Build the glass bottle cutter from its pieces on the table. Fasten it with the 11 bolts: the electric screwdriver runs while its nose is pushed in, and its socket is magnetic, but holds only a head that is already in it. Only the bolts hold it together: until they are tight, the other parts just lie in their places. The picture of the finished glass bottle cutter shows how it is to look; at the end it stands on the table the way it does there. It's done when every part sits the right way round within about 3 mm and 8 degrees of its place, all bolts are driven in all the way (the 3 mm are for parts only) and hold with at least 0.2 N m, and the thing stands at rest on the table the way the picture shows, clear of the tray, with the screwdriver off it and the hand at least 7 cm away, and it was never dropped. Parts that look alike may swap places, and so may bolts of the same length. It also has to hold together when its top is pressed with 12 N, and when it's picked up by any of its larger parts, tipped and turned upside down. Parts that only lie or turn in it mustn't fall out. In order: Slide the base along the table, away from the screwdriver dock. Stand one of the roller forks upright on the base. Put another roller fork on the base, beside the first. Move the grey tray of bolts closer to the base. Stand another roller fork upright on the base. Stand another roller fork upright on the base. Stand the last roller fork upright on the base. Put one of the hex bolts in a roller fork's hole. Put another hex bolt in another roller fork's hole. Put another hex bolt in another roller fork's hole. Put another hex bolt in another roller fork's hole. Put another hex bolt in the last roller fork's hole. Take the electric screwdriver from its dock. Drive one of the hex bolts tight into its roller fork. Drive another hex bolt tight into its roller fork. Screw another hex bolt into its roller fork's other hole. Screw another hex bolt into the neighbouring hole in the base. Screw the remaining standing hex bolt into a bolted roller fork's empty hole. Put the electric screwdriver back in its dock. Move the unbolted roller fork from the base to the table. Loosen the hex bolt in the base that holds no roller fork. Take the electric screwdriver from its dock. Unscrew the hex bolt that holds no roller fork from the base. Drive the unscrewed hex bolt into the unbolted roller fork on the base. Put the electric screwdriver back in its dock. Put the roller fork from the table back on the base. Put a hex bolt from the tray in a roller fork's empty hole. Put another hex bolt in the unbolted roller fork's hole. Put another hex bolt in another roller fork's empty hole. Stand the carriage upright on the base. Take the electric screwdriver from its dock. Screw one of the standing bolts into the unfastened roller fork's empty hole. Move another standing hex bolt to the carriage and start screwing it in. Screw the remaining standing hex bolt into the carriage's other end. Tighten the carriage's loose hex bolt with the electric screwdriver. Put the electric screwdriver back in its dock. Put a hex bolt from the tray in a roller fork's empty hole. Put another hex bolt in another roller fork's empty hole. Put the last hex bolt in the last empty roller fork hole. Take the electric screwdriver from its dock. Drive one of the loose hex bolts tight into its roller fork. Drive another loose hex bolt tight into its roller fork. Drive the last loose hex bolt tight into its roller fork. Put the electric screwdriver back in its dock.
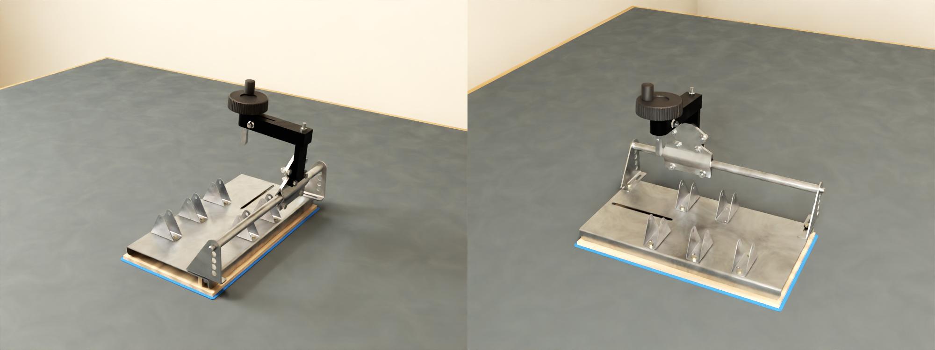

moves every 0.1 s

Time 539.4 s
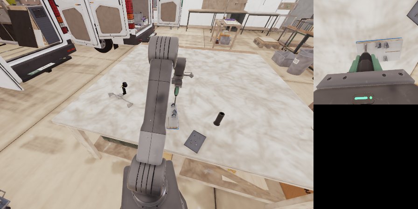C543 R537643434500600500495500400032e505540358

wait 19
R500499499
R501502499
R502504499
R503506499
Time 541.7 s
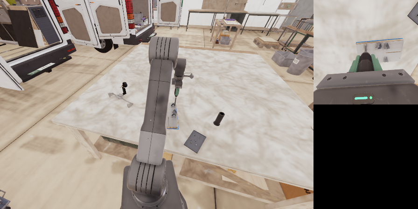C543 R538644434500600500495500400032e506540359

R503507499
R502506499
R501503499
R500501499
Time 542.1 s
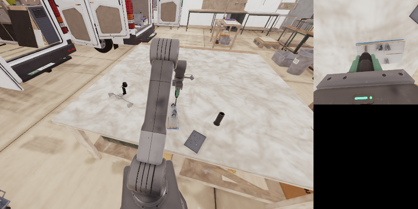C543 R539647434500600500495500400032e506542360

R500500499
R500500499
R501499499
R501499499
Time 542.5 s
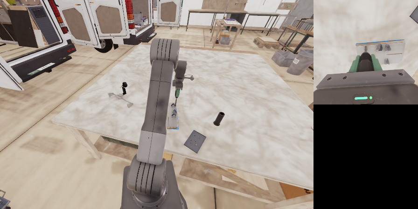C543 R539648434500600500495500400032e507542361

R505500498500500504500
R511501498501500510500
R517503497502500515500
R520503497502500516500
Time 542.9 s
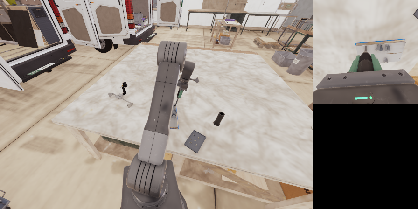C543 R544649433482598502495501400032e513544361

R520503497502500516500
R519504498502500515500
R514503498501500511500
R506501499
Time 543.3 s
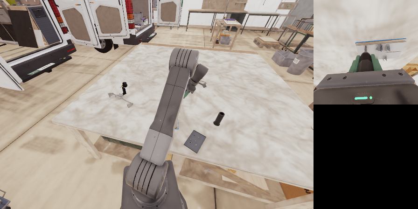C543 R551651433462592504495502400032e525551363

R501500499500500499500
R499500498
R499500497
hold
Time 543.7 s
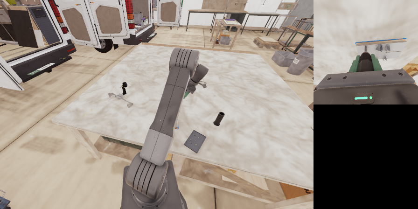C543 R551651433462592504494502400032e526551363

hold
R499500500
R495499501499499495500
R489496501499499489500
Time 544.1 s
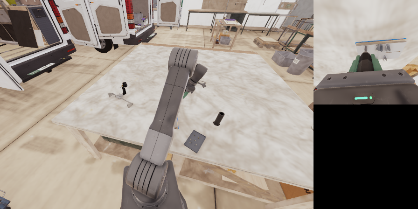C543 R549650433466594503495502400032e524551363

R483494500498500483500
R481495501498500481500
R479496502498500482500
R479497501498500483500
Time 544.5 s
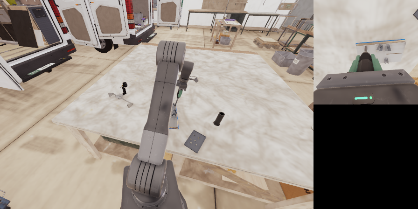C543 R542648434491600500495500400032e513544362

R483498500499500487500
R491499499500500494500
hold
hold
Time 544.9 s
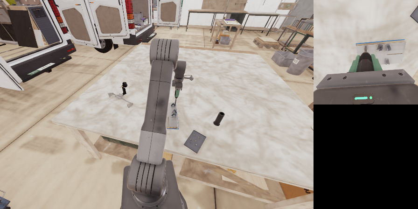C543 R539648434500600500495500400032e506542361

hold
R499499498500500500500
hold
hold
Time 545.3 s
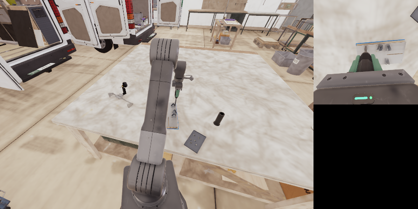C543 R539648434501600500495500400032e506542361

R499499499
hold
hold
hold
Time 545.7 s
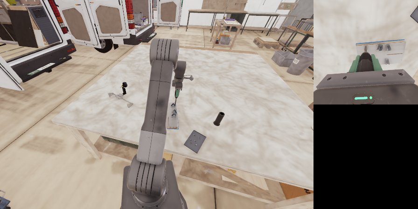C543 R539648434501600500495500400032e506542361

hold
hold
hold
hold
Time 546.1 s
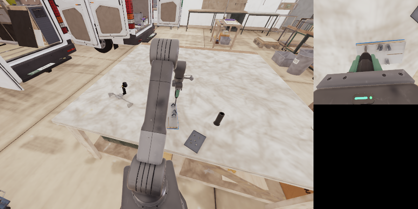C543 R539648434501600500495500400032e506542361

hold
hold
hold
hold
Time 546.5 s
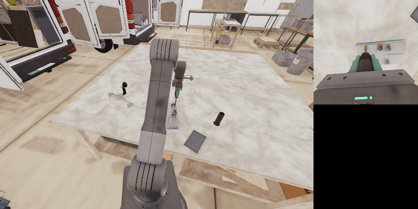C543 R539648434501600500495500400032e506542361

hold
hold
hold
R500498499
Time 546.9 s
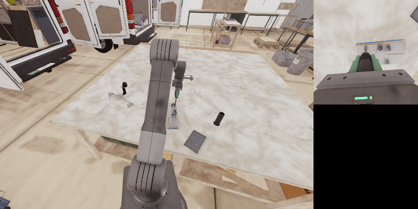C543 R539648434501600500495500400032e506542361

R500497499
R500495499
R500493499
R500492499
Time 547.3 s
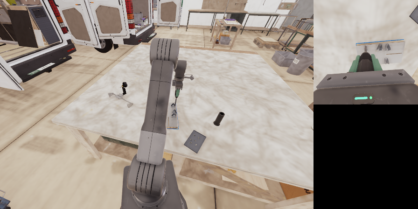C543 R539647434500600500495500400032e507542360

R499492499
R499491499
R499489498
R498487497
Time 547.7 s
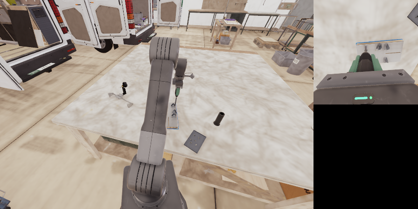C543 R539644434500600500495500400032e506541359

R494481493
R490474490
R488468486
R486466483
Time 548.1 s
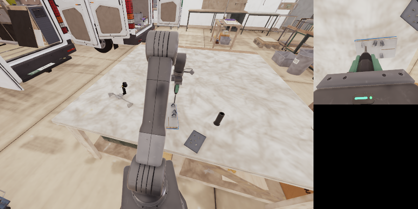C543 R536635430500600500495500400032e504535353

R484469480
R482476477
R480487474
R478497473
